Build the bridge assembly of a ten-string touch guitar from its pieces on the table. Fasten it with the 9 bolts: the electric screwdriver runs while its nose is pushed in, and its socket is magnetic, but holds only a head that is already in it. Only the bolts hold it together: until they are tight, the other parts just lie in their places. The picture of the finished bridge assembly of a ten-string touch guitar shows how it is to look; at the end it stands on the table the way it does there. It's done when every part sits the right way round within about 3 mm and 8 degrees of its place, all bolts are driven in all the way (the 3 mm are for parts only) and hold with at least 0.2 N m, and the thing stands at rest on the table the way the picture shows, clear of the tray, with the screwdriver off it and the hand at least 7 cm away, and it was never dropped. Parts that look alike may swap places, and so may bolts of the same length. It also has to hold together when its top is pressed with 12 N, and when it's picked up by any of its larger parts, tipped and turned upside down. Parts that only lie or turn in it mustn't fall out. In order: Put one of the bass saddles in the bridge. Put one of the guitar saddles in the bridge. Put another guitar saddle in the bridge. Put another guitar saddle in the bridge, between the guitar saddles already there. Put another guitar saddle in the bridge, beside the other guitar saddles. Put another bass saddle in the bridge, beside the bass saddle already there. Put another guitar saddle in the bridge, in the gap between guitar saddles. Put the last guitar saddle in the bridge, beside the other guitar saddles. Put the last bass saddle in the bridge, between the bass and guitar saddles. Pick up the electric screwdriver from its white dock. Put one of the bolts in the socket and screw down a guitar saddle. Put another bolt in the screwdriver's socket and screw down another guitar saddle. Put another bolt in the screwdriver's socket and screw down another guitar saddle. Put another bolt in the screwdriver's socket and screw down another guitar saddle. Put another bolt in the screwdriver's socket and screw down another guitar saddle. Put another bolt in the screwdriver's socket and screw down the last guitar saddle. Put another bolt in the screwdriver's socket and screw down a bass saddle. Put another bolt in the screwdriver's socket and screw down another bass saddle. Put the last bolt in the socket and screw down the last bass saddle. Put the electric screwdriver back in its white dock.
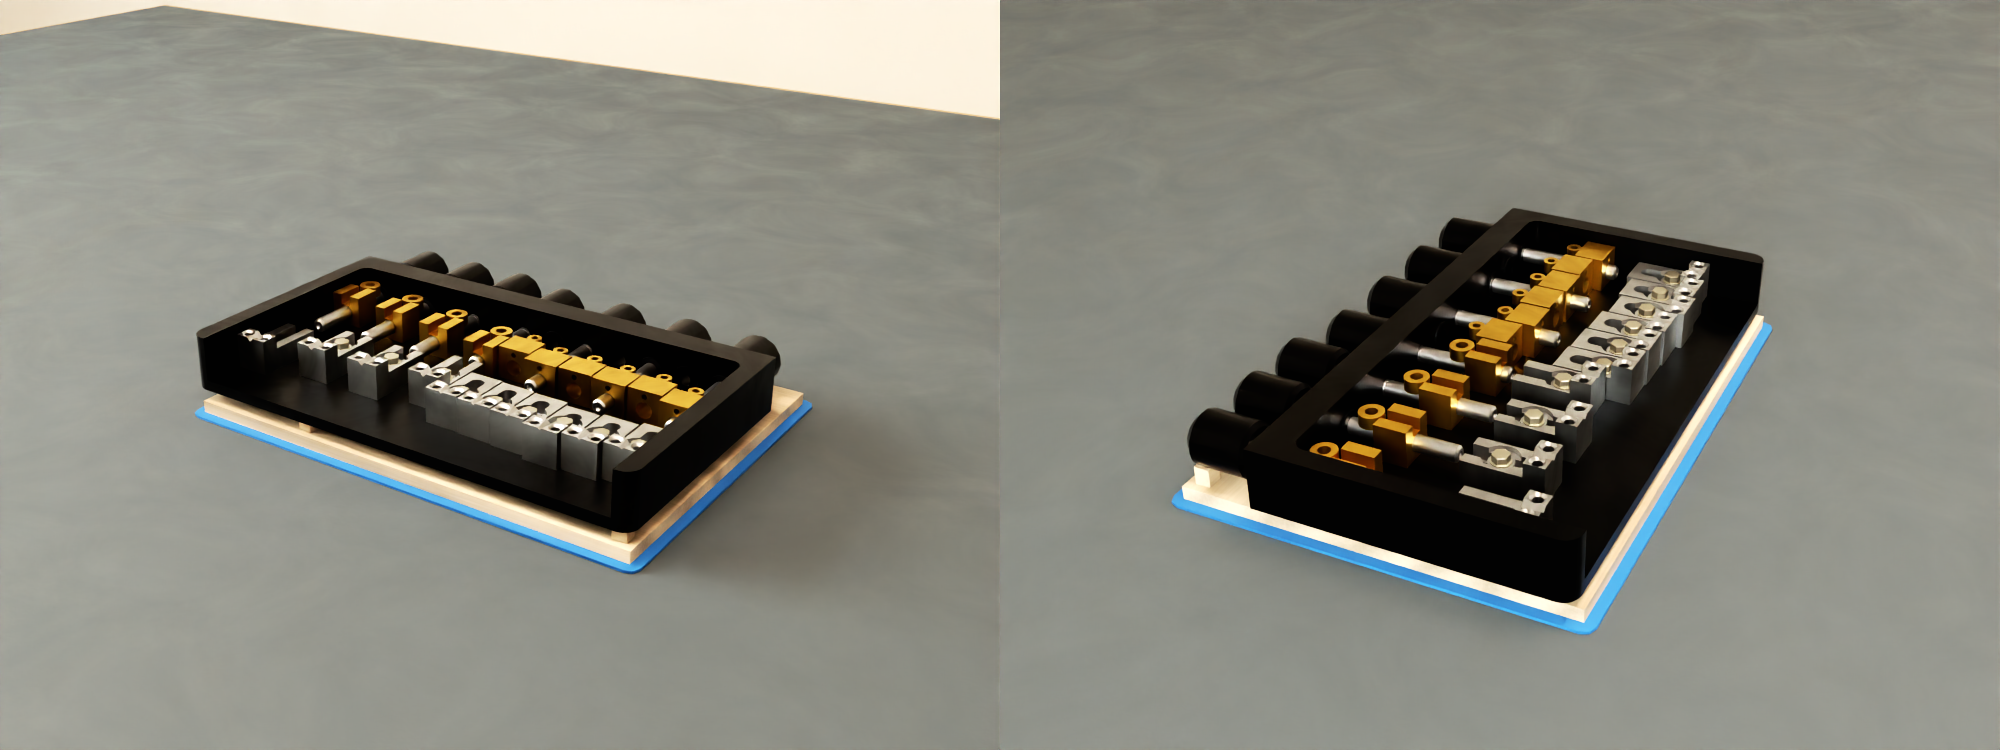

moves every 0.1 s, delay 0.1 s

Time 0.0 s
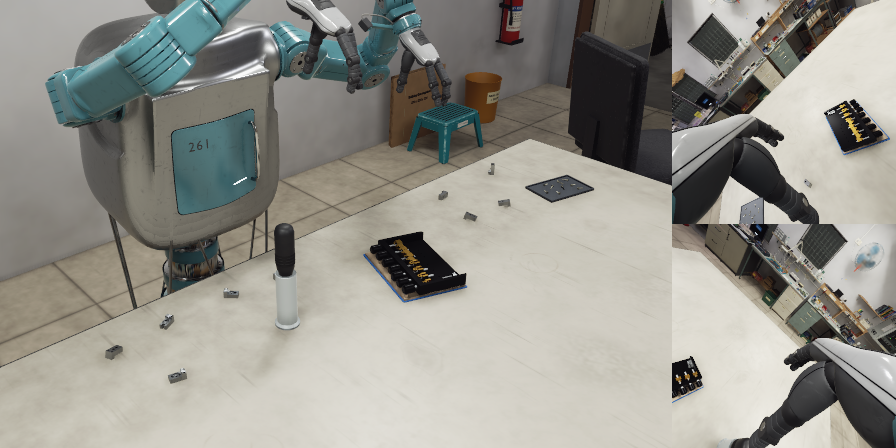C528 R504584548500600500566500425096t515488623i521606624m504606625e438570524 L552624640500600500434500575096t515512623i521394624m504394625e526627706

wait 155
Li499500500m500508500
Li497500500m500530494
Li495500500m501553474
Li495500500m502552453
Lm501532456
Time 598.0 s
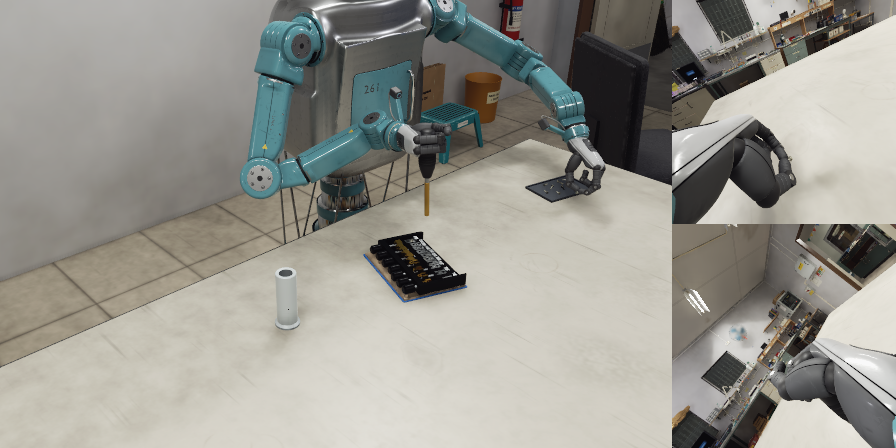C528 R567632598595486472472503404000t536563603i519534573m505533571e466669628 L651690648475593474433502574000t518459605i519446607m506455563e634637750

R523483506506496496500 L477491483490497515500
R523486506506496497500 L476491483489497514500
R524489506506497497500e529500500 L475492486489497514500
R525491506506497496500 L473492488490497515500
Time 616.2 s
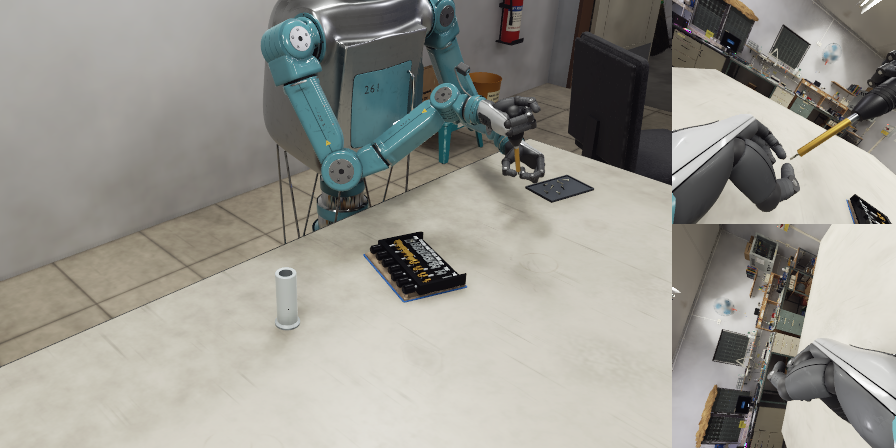C528 R612622610594470485498539408000t536563603i519534573m506533571e509667635 L610672633453530417413500550002t518466607i518440608m507456574e596670755

hold
hold
hold
Ri503510485
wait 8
Ri502510484
hold
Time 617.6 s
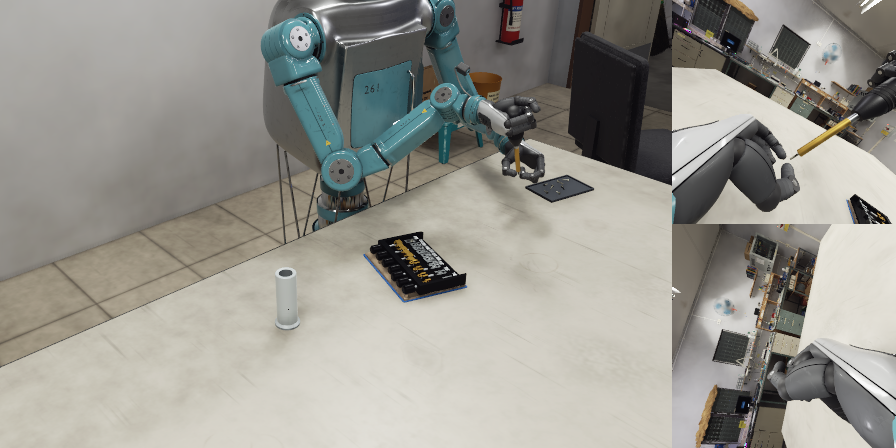C528 R612622609594470485498539408000t536563603i520534573m505533572e509667635 L610672633453530417413500550002t518466607i518440608m507456574e596670755

hold
hold
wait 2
R500498500 L501503501
R499497499500500501500 L503506504
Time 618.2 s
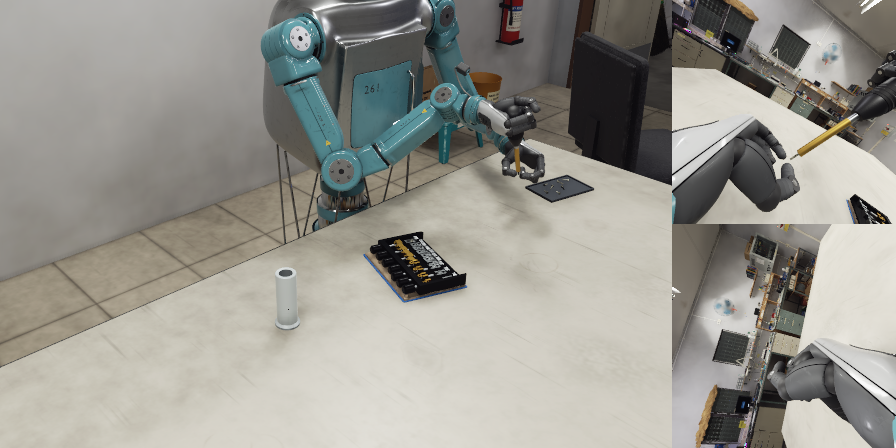C528 R612622609594470485498539408000t536563603i519534573m505533572e509667635 L610672633453529417413500550002t518466607i518440608m507456574e596670755

R486494494497502503500 L510506512504497498500
R470492488494504505500e480502486 L519505520509493495500
R458493485492505507500 L527503528514489493500
R453496484490506508500e465504482 L532501532517487492500
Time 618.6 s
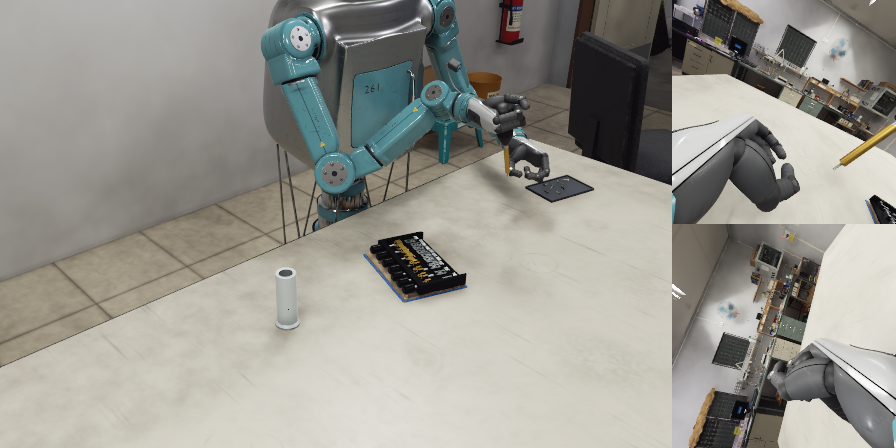C528 R603619606595473483493534406000t536563603i519534573m505533572e505667633 L616675639460539417410500544002t518466607i518440608m507456574e595669758

R451502484489507509500 L534500534519486492500
R451506484489507509500e454503485 L534500533520486493500
R452513484489507509500 L533501532520486494500
R455520485489507509500e445499492 L534503532520486495500
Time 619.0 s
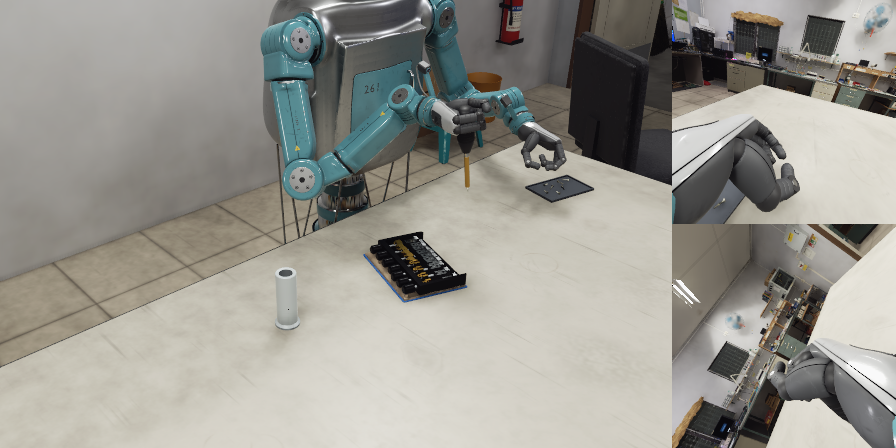C528 R583621599596482478481517403000t536563603i519534573m505533572e488669626 L631676654481564425403501525002t518466607i518440608m507456574e595668762

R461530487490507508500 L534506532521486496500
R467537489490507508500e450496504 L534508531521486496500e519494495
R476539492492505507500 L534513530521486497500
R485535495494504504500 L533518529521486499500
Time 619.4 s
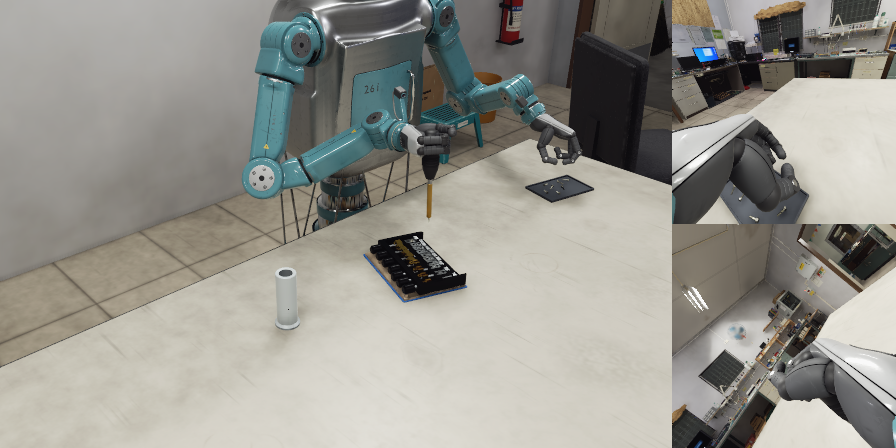C528 R567634594595489470470499405000t536563603i519534573m505533572e466668625 L646680668499584446400502506002t518466607i518440608m507456574e600665762

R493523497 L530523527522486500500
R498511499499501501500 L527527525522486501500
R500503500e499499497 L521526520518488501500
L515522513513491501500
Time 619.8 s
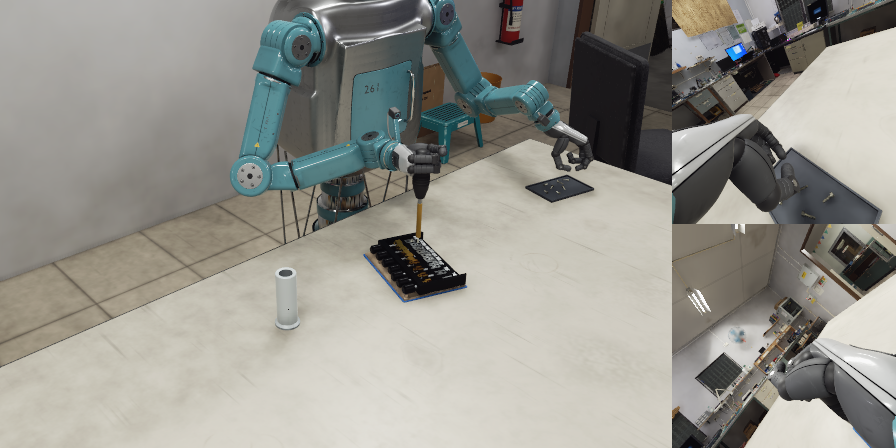C528 R564643593594490468468494406000t536563603i520534573m505533572e459668628 L658691681506596474401503486002t518466607i518440608m507456574e606664757

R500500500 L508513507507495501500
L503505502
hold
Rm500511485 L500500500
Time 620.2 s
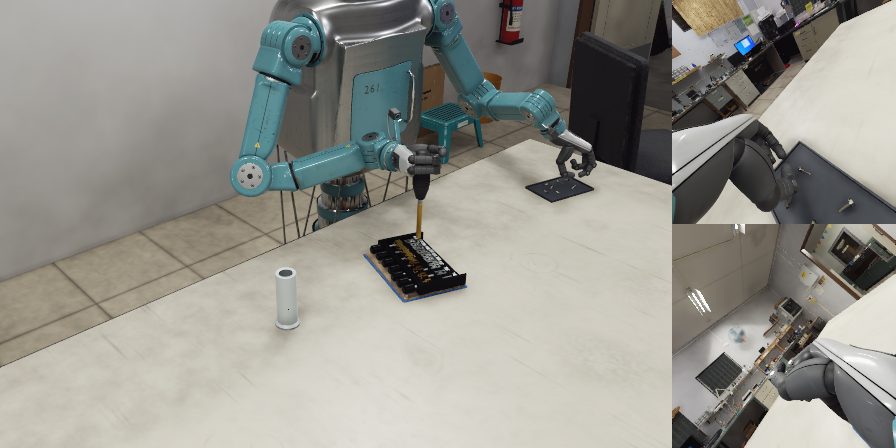C528 R564643593594490468468495405000t536563603i520534573m505533572e459667628 L661695684506598483402503480002t518466607i518440608m507456574e607664753

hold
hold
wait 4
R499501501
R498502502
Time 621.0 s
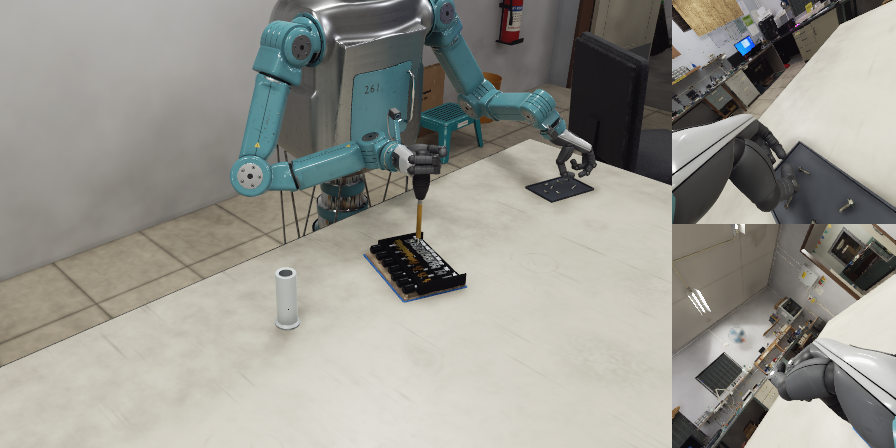C528 R564643593594490468468495405000t536563603i519534573m505533571e459667628 L661695684506598483402503480002t518466607i518440608m507456574e607665753

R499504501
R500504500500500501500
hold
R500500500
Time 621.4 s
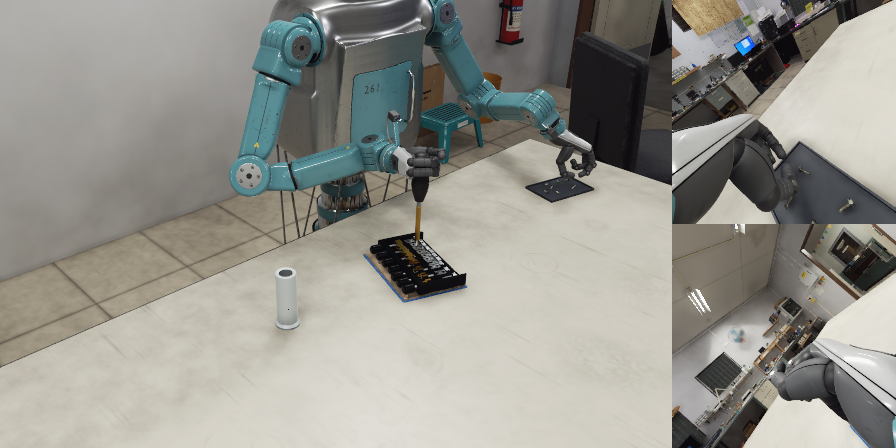C528 R563645593594490468468494406000t536563603i519534573m505533571e458667628 L661695684506598483402503480002t518466607i518440608m507456574e607665753

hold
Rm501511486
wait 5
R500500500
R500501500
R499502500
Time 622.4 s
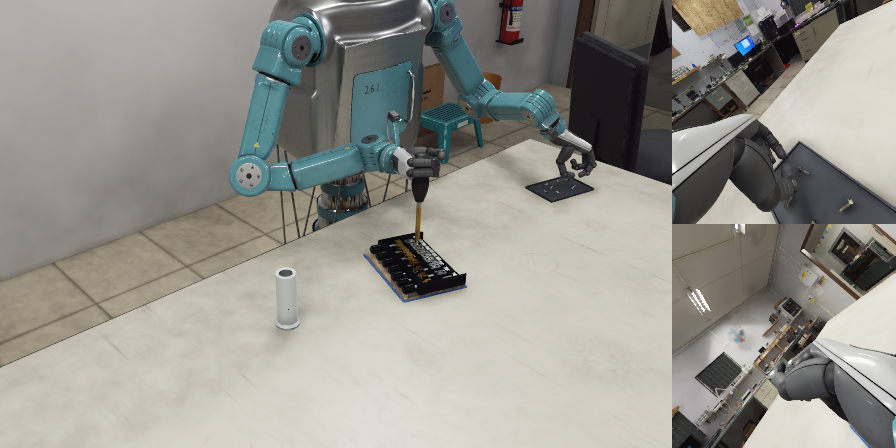C528 R563645593594490468468494406000t536563603i520534573m506533571e458667628 L661695684506598483402503480002t518466607i518440608m507456574e607665753

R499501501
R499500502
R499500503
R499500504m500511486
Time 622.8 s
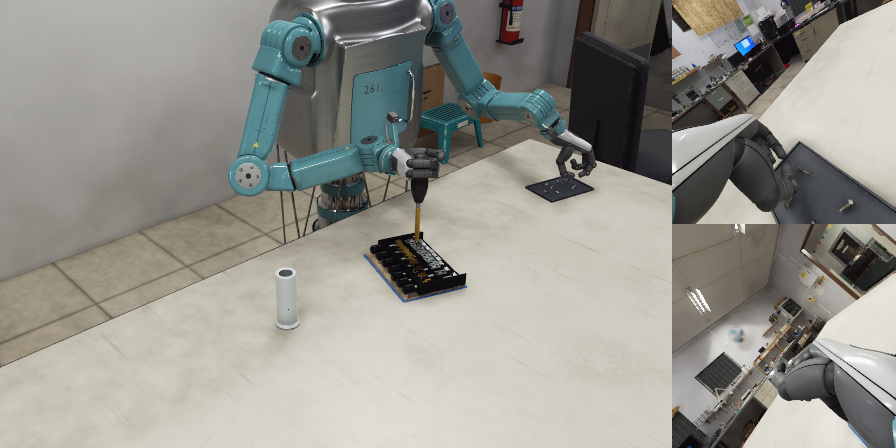C528 R563645594594490468468494406000t536563603i520534573m506533572e457667629 L661695684506598483402503480002t518466607i518440608m507456574e607665753

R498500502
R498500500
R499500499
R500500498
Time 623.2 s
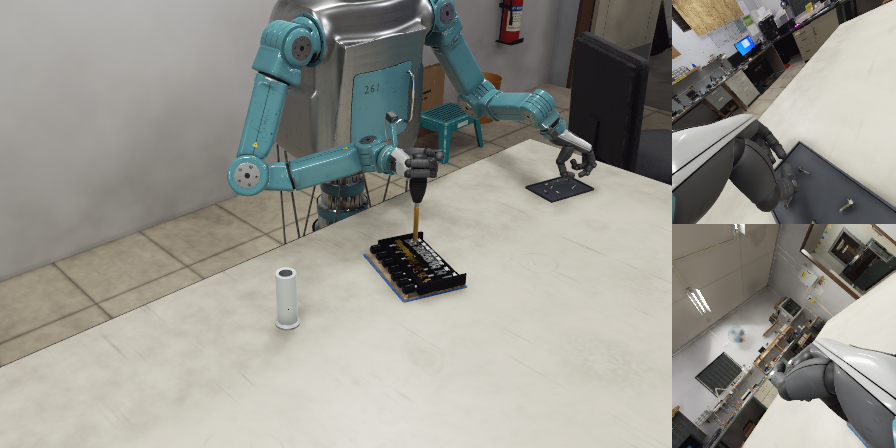C528 R562646594594490468468494405000t536563603i520534573m506533572e457667629 L661695684506598483402503480002t518466607i518440608m507456574e607665753

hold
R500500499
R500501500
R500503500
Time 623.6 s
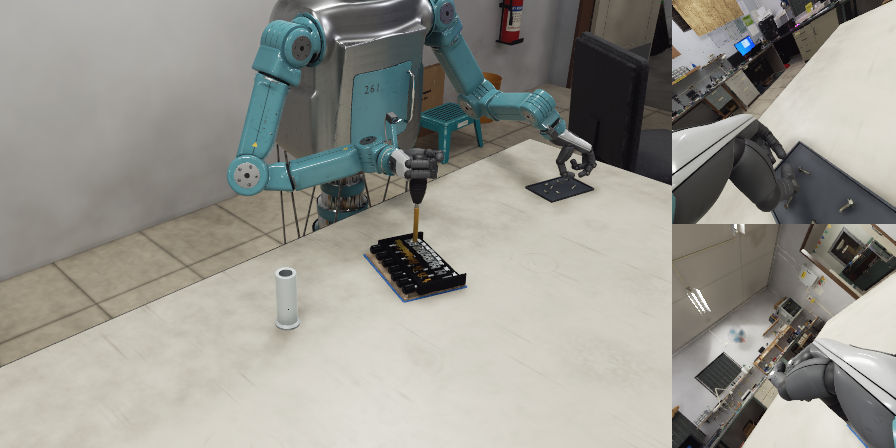C528 R562646594594490468468494405000t536563603i520534573m506533572e457667629 L661695684506598483402503480002t518466607i518440608m507456574e607665753

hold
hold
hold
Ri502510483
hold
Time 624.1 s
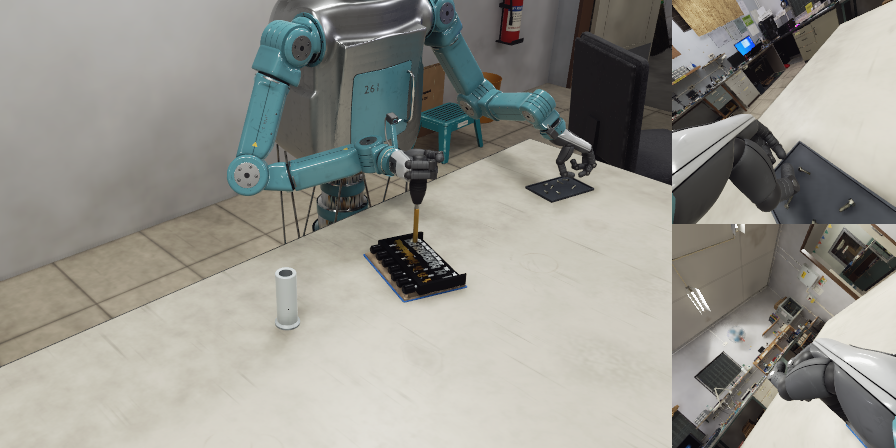C528 R562646594594491468468494406000t536563603i519534572m506533572e457667629 L661695684506598483402503480002t518466607i518440608m507456574e607664753

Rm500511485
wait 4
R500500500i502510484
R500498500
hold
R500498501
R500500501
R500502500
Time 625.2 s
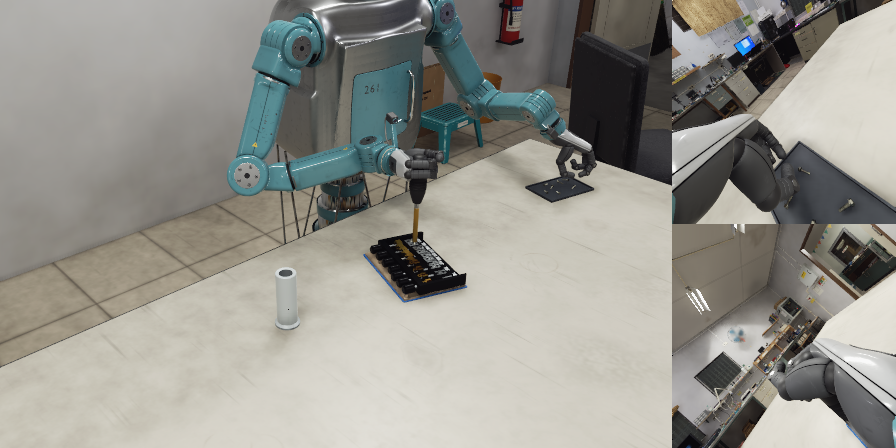C528 R562646594594490468468494406000t536563603i519534572m505533571e457667629 L661695684506598483402503480002t518466607i518440608m507456574e607665753

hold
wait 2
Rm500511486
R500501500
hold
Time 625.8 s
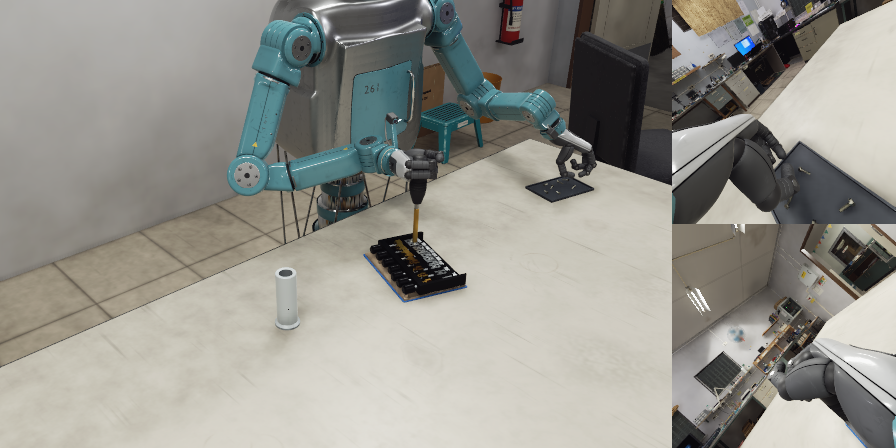C528 R562646594594491468468494406000t536563603i519534572m505533571e457667629 L661695684506598483402503480002t518466607i518440608m507456574e607664753

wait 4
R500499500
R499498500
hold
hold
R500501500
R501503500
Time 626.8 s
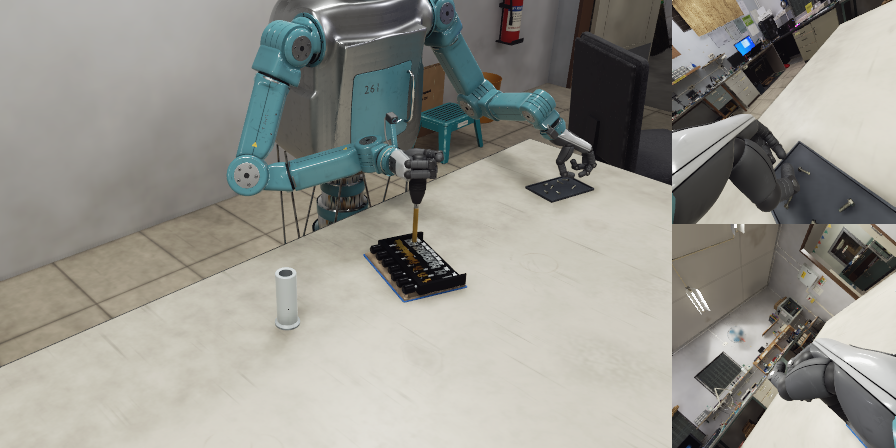C528 R562646594594490468468495405000t536563603i519534572m505533571e456667629 L661695684506598483402503480002t518466607i518440608m507456574e607665753

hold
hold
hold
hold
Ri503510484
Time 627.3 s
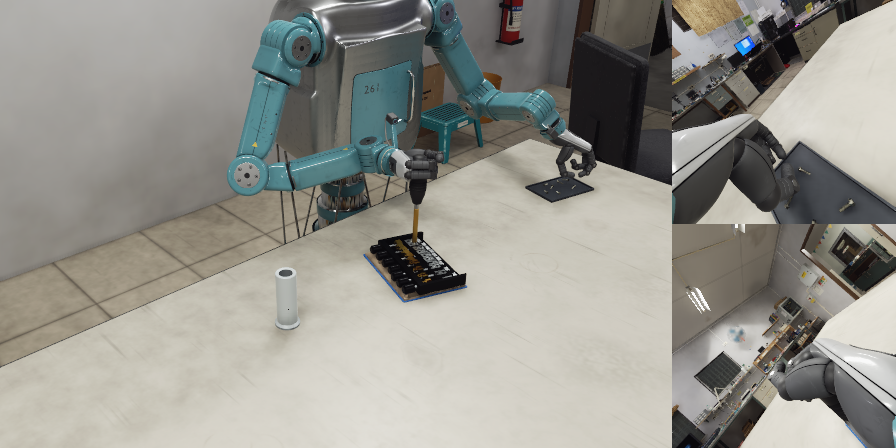C528 R562646594594491468468494405000t536563603i520534572m505533571e457667629 L661695684506598483402503480002t518466607i518440608m507456574e607664753

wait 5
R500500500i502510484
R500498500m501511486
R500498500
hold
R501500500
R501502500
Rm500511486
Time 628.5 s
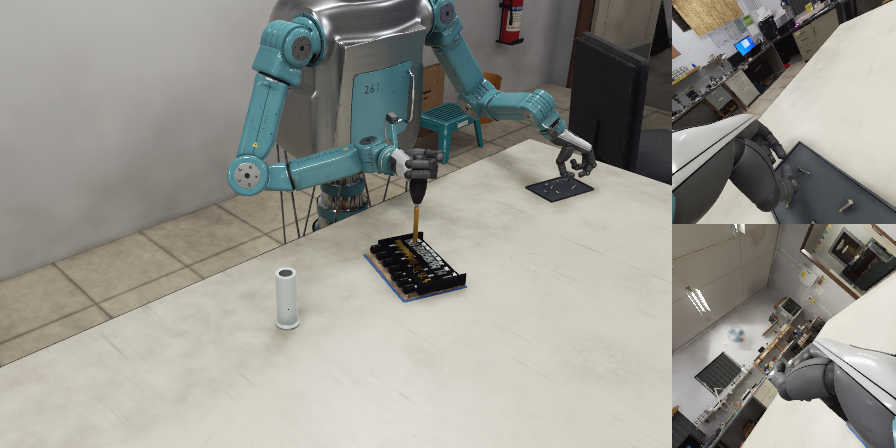C528 R563646594594490468468494405000t536563603i519534572m506533571e457668629 L661695684506598483402503480002t518466607i518440608m507456574e607665753

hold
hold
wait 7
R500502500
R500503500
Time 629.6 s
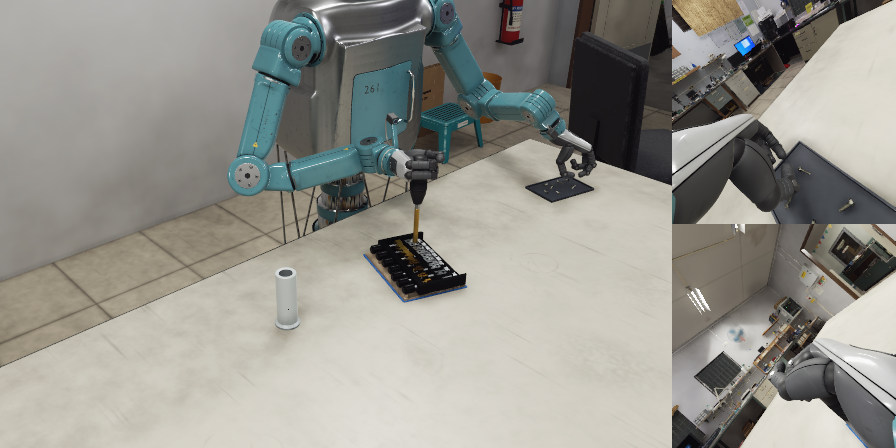C528 R563646594594491468468494405000t536563603i520534572m506533571e457668629 L661695684506598483402503480002t518466607i518440608m507456574e607664753

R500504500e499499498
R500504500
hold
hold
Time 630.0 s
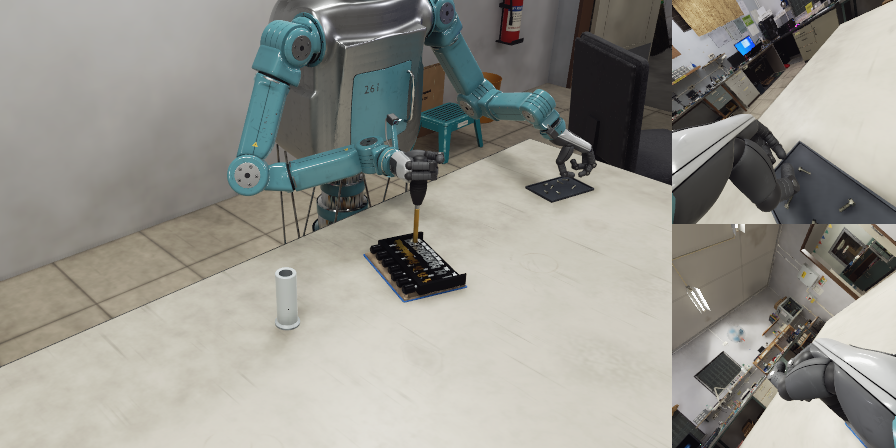C528 R563647594594491468468494405000t536563603i520534572m506533571e457667629 L661695684506598483402503480002t518466607i518440608m507456574e607664753

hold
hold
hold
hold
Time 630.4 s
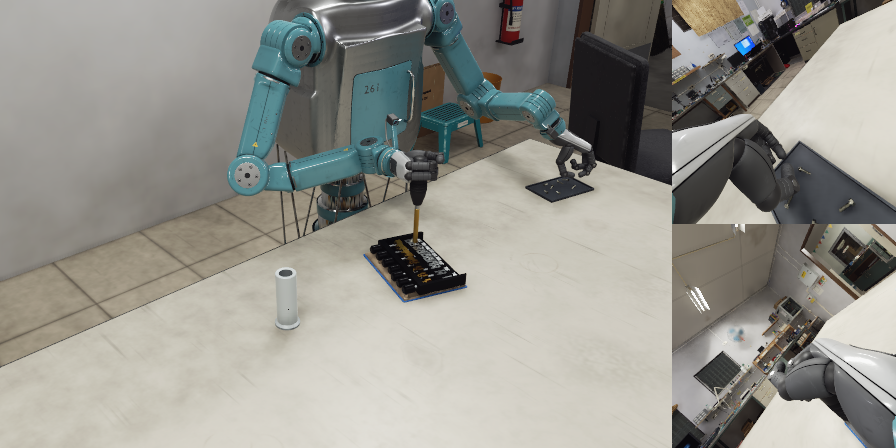C528 R563647594594491468468494405000t536563603i520534572m506533571e457667629 L661695684506598483402503480002t518466607i518440608m507456574e607665753

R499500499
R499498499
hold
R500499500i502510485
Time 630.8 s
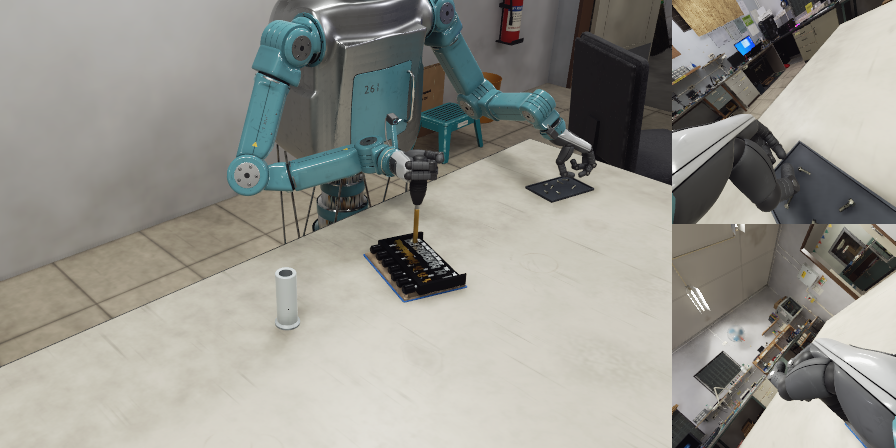C528 R563647594594491468468495405000t536563603i520534572m506533572e457667629 L661695684506598483402503480002t518466607i518440608m507456574e607665753

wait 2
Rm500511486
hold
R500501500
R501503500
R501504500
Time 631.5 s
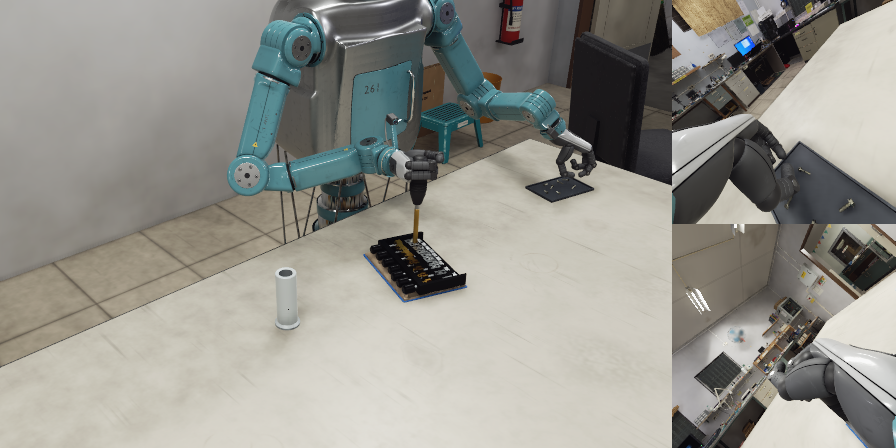C528 R563647594594490468468494406000t536563603i519534573m505533571e457667629 L661695684506598483402503480002t518466607i518440608m507456574e607664753

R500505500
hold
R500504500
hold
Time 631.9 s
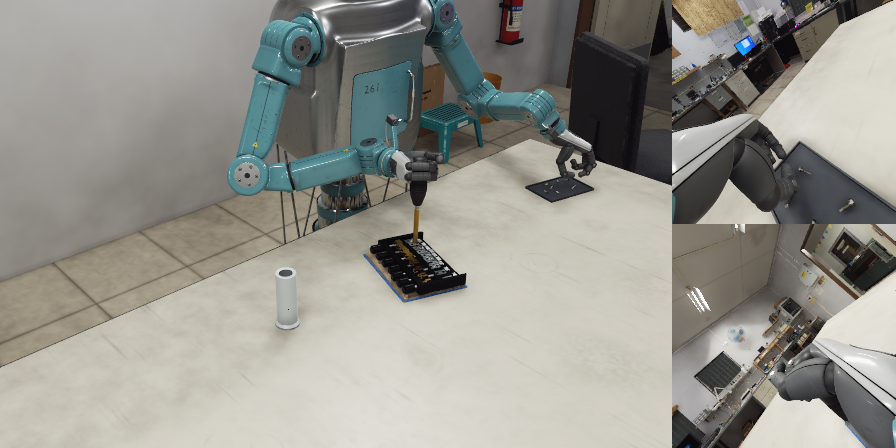C528 R563647594594491468468494405000t536563603i519534573m505533572e457667629 L661695684506598483402503480002t518466607i518440608m507456574e607664753

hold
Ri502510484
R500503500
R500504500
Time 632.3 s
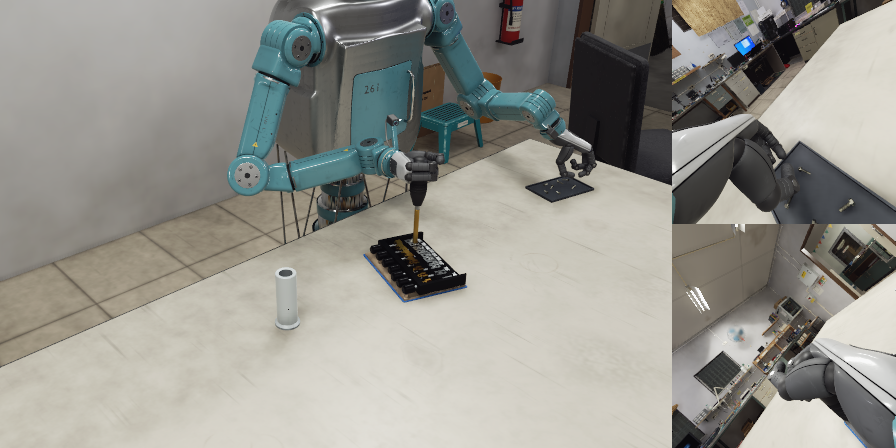C528 R563647594594491468468494405000t536563603i519534573m505533572e457667629 L661695684506598483402503480002t518466607i518440608m507456574e607664753

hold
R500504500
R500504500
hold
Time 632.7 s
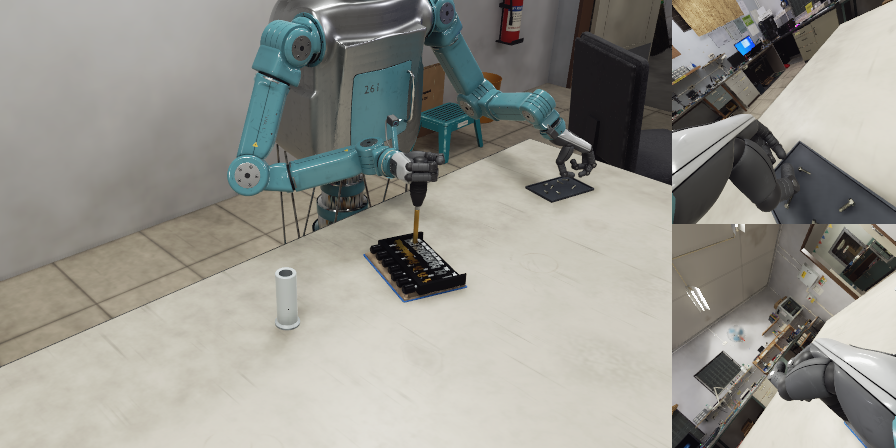C528 R563648594594491468468494405000t536563603i519534573m505533572e457668629 L661695684506598483402503480002t518466607i518440608m507456574e607664753

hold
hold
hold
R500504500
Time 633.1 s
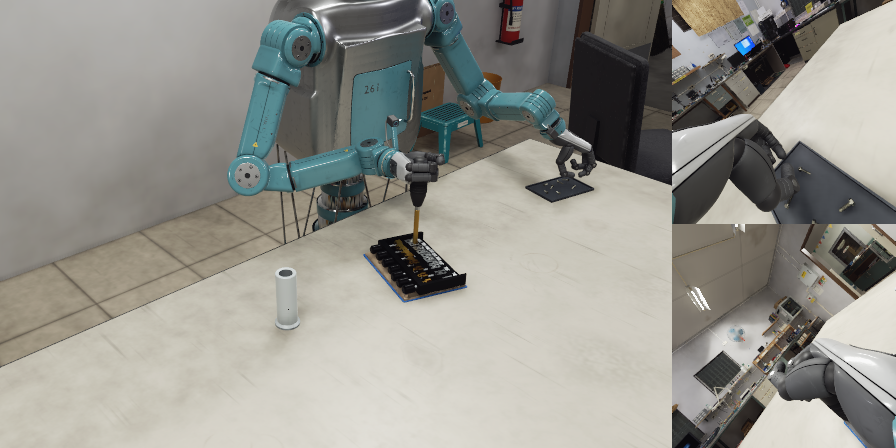C528 R563648594594491468468494405000t536563603i519534573m505533572e457668629 L661695684506598483402503480002t518466607i518440608m507456574e607665753

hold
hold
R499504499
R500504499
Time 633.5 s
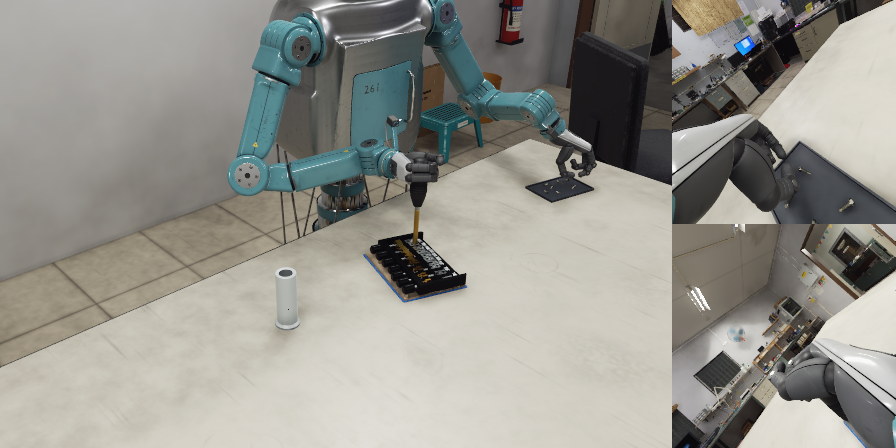C528 R563648594594491468468494405000t536563603i519534573m505533572e457668629 L661695684506598483402503480002t518466607i518440608m507456574e607664753

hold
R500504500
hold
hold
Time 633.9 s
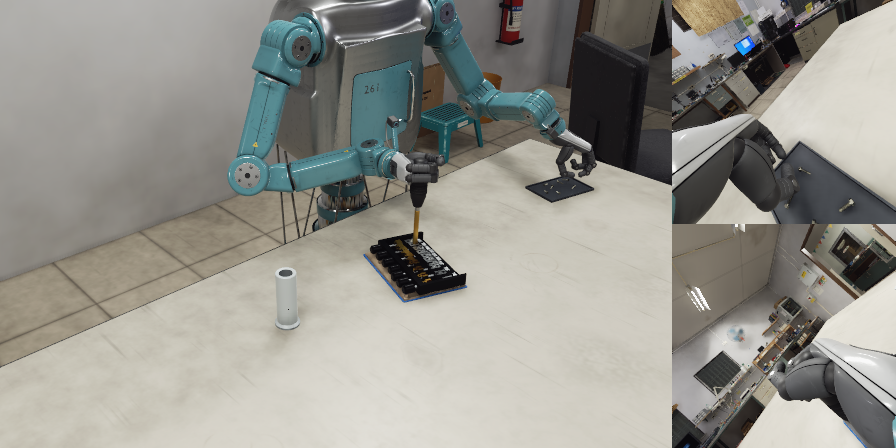C528 R563648594594491468468494405000t536563603i519534573m506533572e457668629 L661695684506598483402503480002t518466607i518440608m507456574e607664753

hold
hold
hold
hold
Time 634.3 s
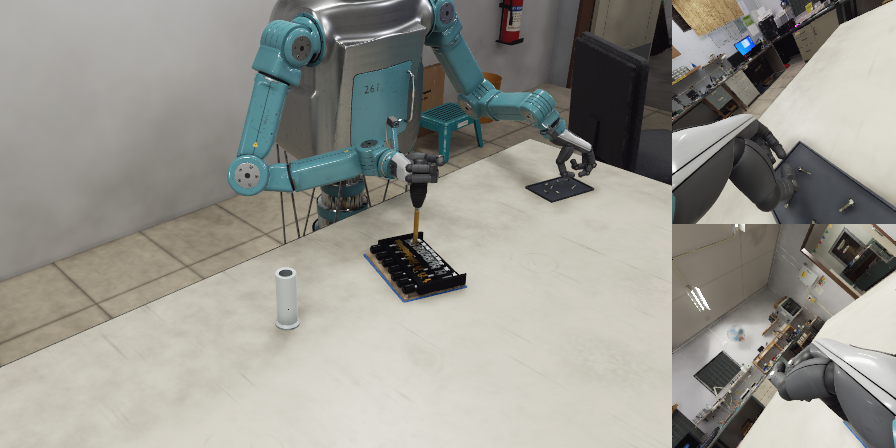C528 R563648594594491468468494405000t536563603i519534573m506533572e457668630 L661695684506598483402503480002t518466607i518440608m507456574e607664753

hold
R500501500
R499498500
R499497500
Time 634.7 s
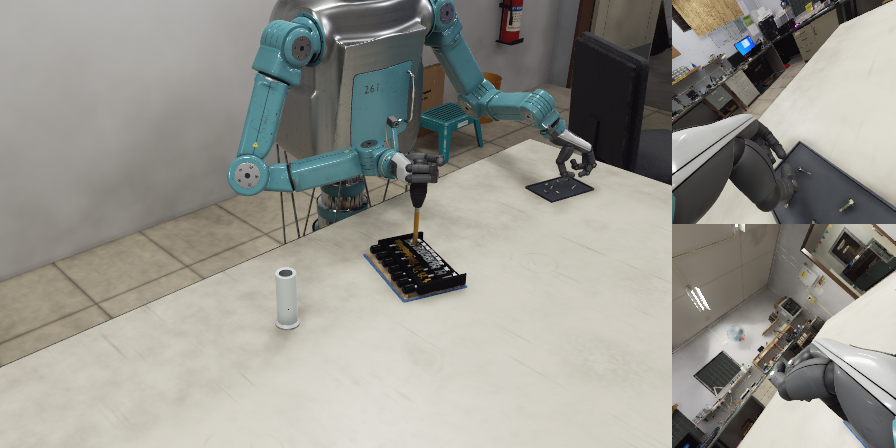C528 R563648594595491468468494405000t536563603i519534573m506533572e457668630 L661695684506598483402503480002t518466607i518440608m507456574e607665753

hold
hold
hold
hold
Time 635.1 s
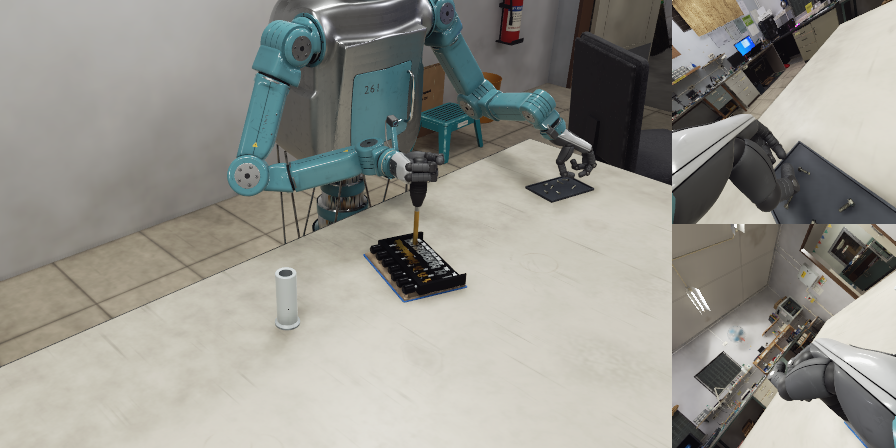C528 R563648594594490468468494405000t536563603i519534573m505533571e457668630 L661695684506598483402503480002t518466607i518440608m507456574e607665753

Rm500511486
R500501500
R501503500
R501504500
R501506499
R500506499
